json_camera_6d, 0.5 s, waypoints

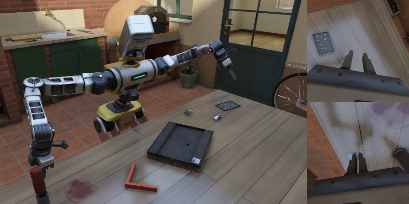R -446 291 970, -21 87 45, 69 46 -56, 7. L 464 -144 1414, 54 81 20, 0 24 -97, 29. Base. Camera 748, 1 -90 -43
{"right": {"position": [-0.446, 0.291, 0.970], "rotation": [0.697, -0.192, 0.691, 0.686, 0.459, -0.564], "gripper": 0.007}, "left": {"position": [0.464, -0.144, 1.414], "rotation": [0.840, -0.526, -0.133, 0.000, 0.244, -0.970], "gripper": 0.029}, "base": [0.000, 0.000, 0.000]}

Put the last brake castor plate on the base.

{"right": {"position": [-0.350, 0.250, 1.029], "rotation": [0.236, -0.452, 0.860, 0.959, 0.252, -0.130], "gripper": 0.000}, "left": {"position": [0.464, -0.144, 1.414], "rotation": [0.840, -0.526, -0.132, 0.000, 0.244, -0.970], "gripper": 0.029}, "base": [0.000, 0.000, 0.000]}
